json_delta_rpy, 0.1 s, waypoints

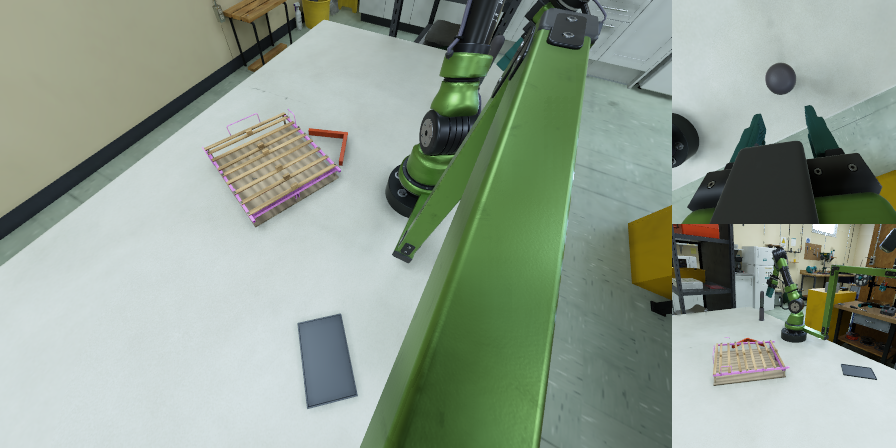R -67 -387 204, 28 -9 -96, -30 -95 0, 55. Camera 12 444 528, 23 -41 -88, -87 -49 0

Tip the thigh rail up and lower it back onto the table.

{"arm": {"position": {"x": 12.8, "y": 24.3, "z": 19.0}, "rotation": {"roll": 0.1, "pitch": -0.3, "yaw": 0.3}, "grip": 0.26}}
